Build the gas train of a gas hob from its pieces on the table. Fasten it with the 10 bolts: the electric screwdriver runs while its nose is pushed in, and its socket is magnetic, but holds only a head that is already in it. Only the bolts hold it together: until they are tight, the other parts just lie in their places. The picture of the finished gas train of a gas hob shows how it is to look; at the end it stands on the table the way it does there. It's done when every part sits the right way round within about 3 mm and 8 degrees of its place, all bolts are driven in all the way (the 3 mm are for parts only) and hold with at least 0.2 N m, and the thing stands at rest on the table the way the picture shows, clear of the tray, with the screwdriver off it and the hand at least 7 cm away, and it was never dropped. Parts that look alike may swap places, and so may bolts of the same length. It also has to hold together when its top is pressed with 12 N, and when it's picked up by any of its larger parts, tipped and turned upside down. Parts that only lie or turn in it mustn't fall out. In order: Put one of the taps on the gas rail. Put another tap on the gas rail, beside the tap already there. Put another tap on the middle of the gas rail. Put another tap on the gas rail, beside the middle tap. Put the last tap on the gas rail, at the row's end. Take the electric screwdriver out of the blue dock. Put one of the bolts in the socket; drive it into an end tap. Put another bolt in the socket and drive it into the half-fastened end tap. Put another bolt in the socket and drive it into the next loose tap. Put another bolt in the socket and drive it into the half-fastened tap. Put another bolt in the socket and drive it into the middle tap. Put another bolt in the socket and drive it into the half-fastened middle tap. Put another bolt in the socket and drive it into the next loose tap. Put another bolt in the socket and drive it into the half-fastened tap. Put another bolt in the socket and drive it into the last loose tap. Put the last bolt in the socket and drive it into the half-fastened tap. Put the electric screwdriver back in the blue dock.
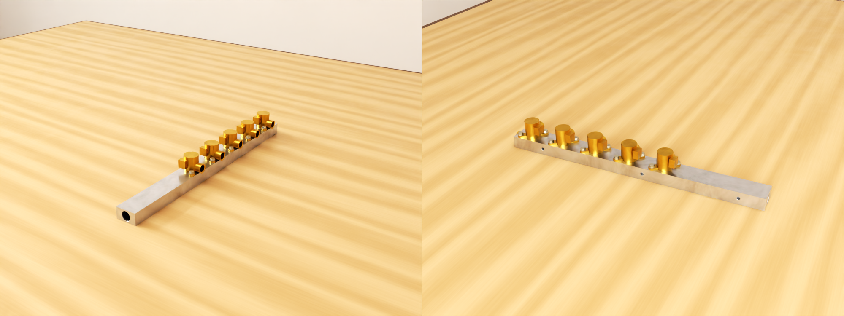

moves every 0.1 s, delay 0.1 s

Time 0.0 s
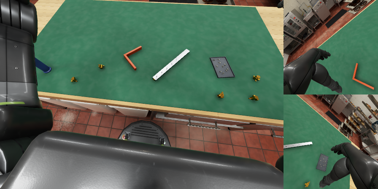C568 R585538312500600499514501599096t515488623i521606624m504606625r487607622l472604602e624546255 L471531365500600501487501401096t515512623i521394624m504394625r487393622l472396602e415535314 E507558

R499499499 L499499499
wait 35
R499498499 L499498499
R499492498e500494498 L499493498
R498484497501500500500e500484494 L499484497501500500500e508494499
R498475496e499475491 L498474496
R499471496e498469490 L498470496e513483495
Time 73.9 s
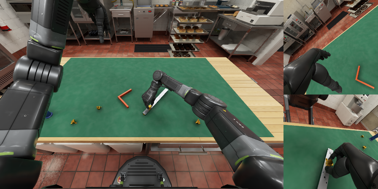C549 R513638346505600493427499432010t515528624i515561626m507545562r490543555l478542551e570581308 L458532372500600501500501400096t515512623i521394624m504394625r487393622l472396602e421543312 E500546

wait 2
Rt500507499i501493498
Rt500503499i500497499
Rt500499500i500501500
Ri500501500
Rt500498500i500502500
Rt500498500i500502500
Rt500495500i500505500m500500501r500500501
Ri500507500m500499505r500499502l500499501
Rt500498500m500499506r500498506l500498505
Rm500500506r500499504l500498504
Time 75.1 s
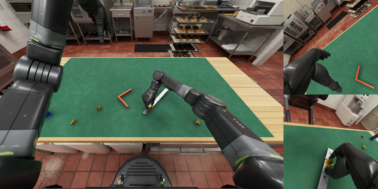C549 R513638346505600493427499432018t515523624i515568626m507544565r490542557l478541551e570581307 L458532372500600501500501400096t515512623i521394624m504394625r487393622l472396602e421543312 E500546

Rm500500506r500499506l500499505
Rm500500505r500499505l500499505
Rm500500502r500499505
R501497499m499500502
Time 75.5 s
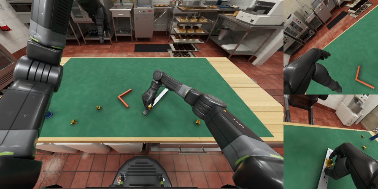C549 R513638346505600493427499432018t515524624i515570626m507544572r490540564l478539558e570581307 L458532372500600501500501400096t515512623i521394624m504394625r487393622l472396602e421543312 E500546

R500495499
R500490500
R500485500m500500501
R500481500
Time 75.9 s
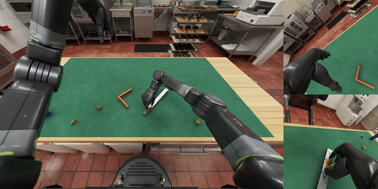C549 R513636346505600493427499432018t515524624i515570626m506544574r490540566l478539559e570581308 L458532372500600501500501400096t515512623i521394624m504394625r487393622l472396602e421543312 E500546

R500479500
R500482500
R500486499
R500492499
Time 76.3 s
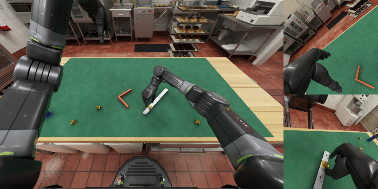C549 R513628347505600493427499432018t515524624i515570626m506544574r490540566l478539559e571578309 L458532372500600501500501400096t515512623i521394624m504394625r487393622l472396602e421543312 E500546

hold
R500499499
hold
hold
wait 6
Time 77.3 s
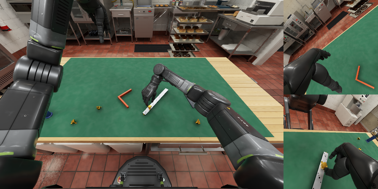C549 R513627347505600493427499432018t515524624i515570626m506544574r490540566l478539559e571577309 L458532372500600501500501400096t515512623i521394624m504394625r487393622l472396602e421543312 E500546

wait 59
R501499499
R506499499501503500500
R512499499502506499500i500499500
R523498500504511498500
R533498500506516497500
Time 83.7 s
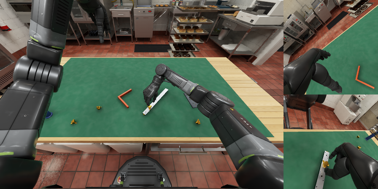C549 R518627347506600495421502438018t515524624i516570626m506544574r490540566l478539560e578578307 L458532372500600501500501400096t515512623i521394624m504394625r487393622l472396602e421543312 E500546

R545499499508522497500t500501500e554499478
R551499499509525496500
R554499499510527495500
R552498500510527496500i500499500
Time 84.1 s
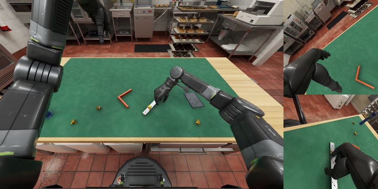C550 R534631344511599503407511464017t515524624i516570626m506544574r490540566l478539560e594582295 L458537369500600501499501400096t515512623i521394624m504394625r487393622l472396602e420547310 E500546

R552498500510528496500
R553499500510528495500
R552500499509527495500
R553500500510527495500i500499500
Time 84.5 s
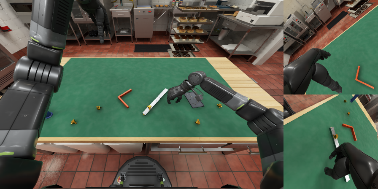C549 R559629347521597512402520508017t515525624i516569626m506544574r490540566l478539560e617577279 L459534370500600501501501400096t515512623i521394624m504394625r487393622l472396602e421545310 E500546

R553499501510527495500t500501500i499499500e529486465
R551499502510527495500
R550499502510527495500
R550499501510527495500
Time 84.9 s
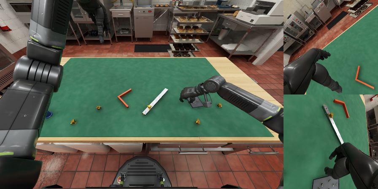C550 R580632347533593515414522547016t515525624i515569626m506544574r490540566l478539560e626574265 L457537369500600501501501400096t515512623i521394624m504394625r487393622l472396602e420548309 E500546

R550498501510527495500
R550498502510527495500
R551498502510527495500
R552498503510527495500t500501500i500499500
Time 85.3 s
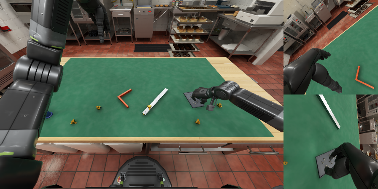C550 R601631348544589513440518578016t515525624i515569626m506544574r490540566l478539560e631571256 L457537369500600501501501400096t515512623i521394624m504394625r487393622l472396602e420548309 E500546

R552499503510527495500
R552500504510527495500
R550501503510526495500
R546502501509525495500
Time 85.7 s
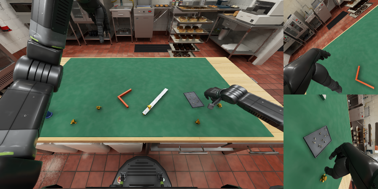C550 R622632349553585507473509596015t515526624i515568626m506544574r490540566l478539560e632570252 L457537369500600501501501400096t515512623i521394624m504394625r487393622l472396602e420548309 E500546

R540505500508522496500
R531509501506517497500
R519514501504510498500e497506505
R509515500502505498500
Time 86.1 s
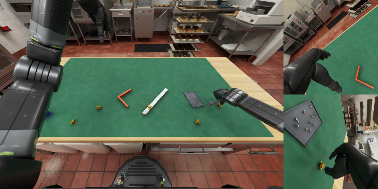C550 R635635350557582501497502600015t515526624i515568626m506544574r490540566l478539560e631572252 L457537369500600501501501400096t515512623i521394624m504394625r487393622l472396602e420548309 E500546

R503512499
R500509499500501499500
R499504499
R499501499
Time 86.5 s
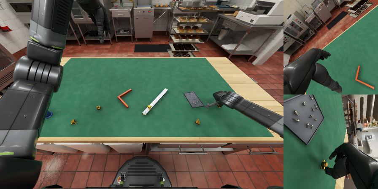C549 R637640350558582500500501600015t515526624i515568626m506544574r490540566l478539560e630575253 L457537369500600501501501400096t515512623i521394624m504394625r487393622l472396602e420548309 E500546

hold
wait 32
R500499499
R502500499
R505502500
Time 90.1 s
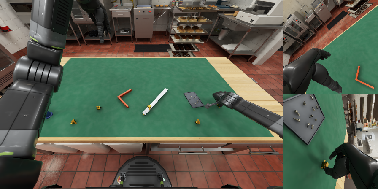C549 R637640350558582500500501600015t515526624i515568626m506544574r490540566l478539560e630575253 L457537369500600501501501400096t515512623i521394624m504394625r487393622l472396602e420548309 E500546

R507506500
R509508500
R509509499
R507507499
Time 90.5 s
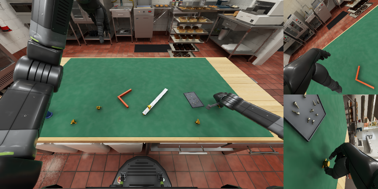C549 R641643350558582499500501600015t515526624i515568626m506544574r490540566l478539560e630575253 L457537369500600501501501400096t515512623i521394624m504394625r487393622l472396602e420548309 E500546

R503505499
R501502499
hold
hold
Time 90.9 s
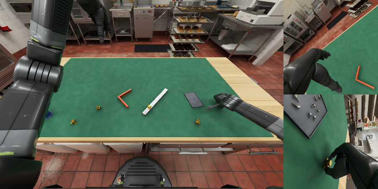C549 R642646350558582500500501600015t515526624i515568626m506544574r490540566l478539560e630576253 L457537369500600501501501400096t515512623i521394624m504394625r487393622l472396602e419548309 E500546

Ri500498500
Rt499505500i500493500
hold
Rt500505500i501493499
Rt500504500i501493500
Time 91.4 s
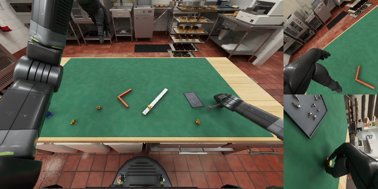C549 R642646350558582500500501600007t515531624i515562626m506544574r490540566l478539560e630576253 L457537369500600501501501400096t515512623i521394624m504394625r487393622l472396602e420548309 E500546

Rt500502500i500498500
Rt501504499i501495498m500500499r500500499
Rt501508497i501491496m500500497r500500497l501501498
hold
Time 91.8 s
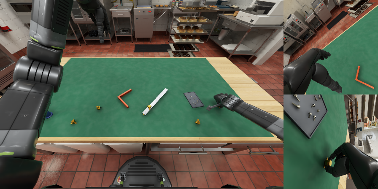C549 R642646350558582500500501600006t515531625i516560626m506544574r490540566l478539559e630576253 L457537369500600501501501400096t515512623i521394624m504394625r487393622l472396602e420548309 E500546

Rt501509498i501491498m500500497r500500497l501501497
Rt501509498m500500497r500500497
Rm500500497l500500498
Rm500500497r500500497l500500498
Rm500500497l500500498
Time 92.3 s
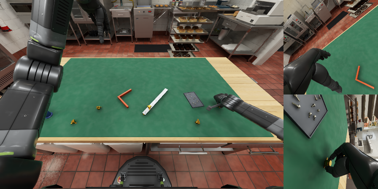C549 R642646350558582499500501600005t515531624i516559626m506544569r490540561l479540555e630576253 L457537369500600501501501400096t515512623i521394624m504394625r487393622l472396602e420548309 E500546

Rm500500497r500501497l500501498
Rm500500497r500501497l500501498
Rm500500497l500501498
Rm500500497r500501498l500501498
R499498500
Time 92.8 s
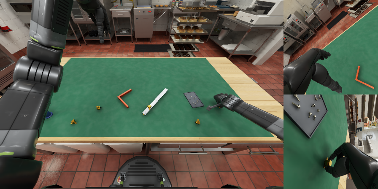C549 R642646350558582500500501600006t515531624i516559626m506545565r490541557l479541552e630576253 L457537369500600501501501400096t515512623i521394624m504394625r487393622l472396602e420548309 E500546

R499496500r500501499
R499492500m500501499r500501499
R500485499
R498479499500499500500
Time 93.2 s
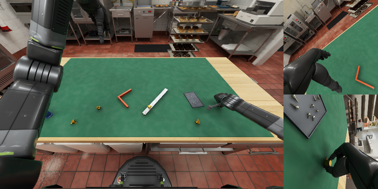C549 R642644350558582499500501600006t515531624i516559626m506545563r490543556l478542551e630575253 L457537369500600501501501400096t515512623i521394624m504394625r487393622l472396602e420548309 E500546

R494475498500497500500
R488474497500493500500
R480477495500487500500
R471483494500481500500
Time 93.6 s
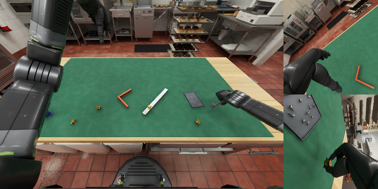C549 R638634349558582505490501599006t515531624i516559626m506546563r490543556l478542551e632570250 L457537369500600501501501400096t515512623i521394624m504394625r487393622l472396602e419548309 E500546

R462490493500476500500
R455495492500472500500
R452497491500469501500
R453497491500468501500
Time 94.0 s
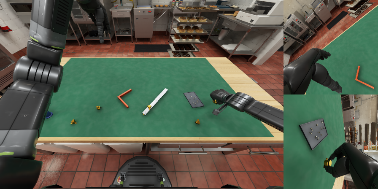C549 R621632347552582526454501589006t515531624i516559626m506546563r490543556l478542551e634565245 L457537369500600501501501400096t515512623i521394624m504394625r487393622l472396602e420548309 E500546

R454497491500469500500
R453497491500469500500
R453497491500469501500
R454497492500469501500
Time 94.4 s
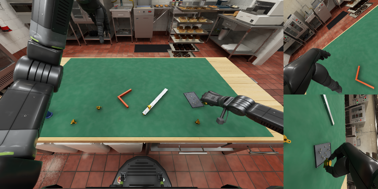C549 R602631345536582545421501561006t515531624i516559626m506546563r490543556l478542551e635563243 L457537369500600501501501400096t515512623i521394624m504394625r487393622l472396602e420548309 E500546

R455498493500468501500
R456499494500468500500
R456500494500469500500
R454498495500468501500
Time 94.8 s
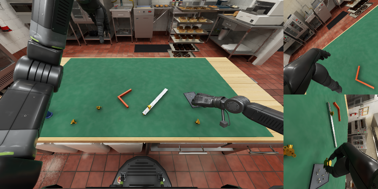C549 R584631342514582556403501522006t515531624i516559626m506546563r490543556l478542551e634565247 L457537369500600501501501400096t515512623i521394624m504394625r487393622l472396602e420548309 E500546

R455498495500468501500e492515522
R455498495500468500500
R454498495500469500500
R454498495500469500500
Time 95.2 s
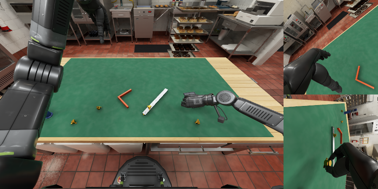C549 R569628342491582557401501484006t515531624i516559626m506546563r490543556l478542551e633567255 L459534370500600501500501400096t515512623i521394624m504394625r487393622l472396602e421545310 E500546

R454497494500469500500
R454496494500469500500e479516537
R454498495500469500500
R453499497500468500500
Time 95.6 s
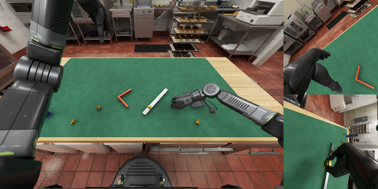C549 R546631338465582546421501439006t515531624i516559626m506546563r490543556l478542551e622579271 L457538369500600501501501400096t515512623i521394624m504394625r487393622l472396602e420548309 E500546

R454499497500469500500
R454499496500469500500e460508542
R455499495500470500500
R454498496500470500500
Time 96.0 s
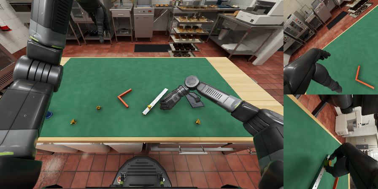C550 R527630336449581527454500411006t515531624i516559626m506546563r490543556l478542551e606583287 L457537369500600501501501400096t515512623i521394624m504394625r487393622l472396602e420548309 E500546

R455501496500471499500
R460502497500474499500
R469507497500480499500
R477510498500485500500
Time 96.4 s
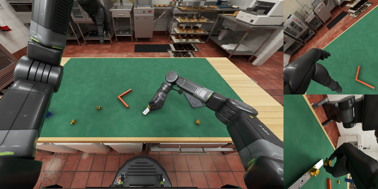C549 R511627337443582507489500401006t515531624i516559626m506546563r490543556l478542551e588580302 L458533372500600501500501400096t515512623i521394624m504394625r487393622l472396602e421543312 E500546

R487514499501492500500e479502509
R495514500501497500500
R499512500
R500507499
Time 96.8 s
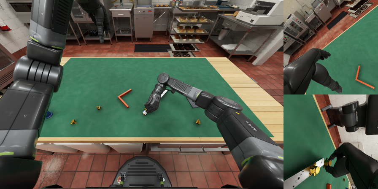C549 R508633337443582502497501400006t515531624i516559626m506546563r490543556l478542551e582581304 L458532372500600501500501400096t515512623i521394624m504394625r487393622l472396602e421543312 E500546

R500503499500500500500
hold
hold
hold
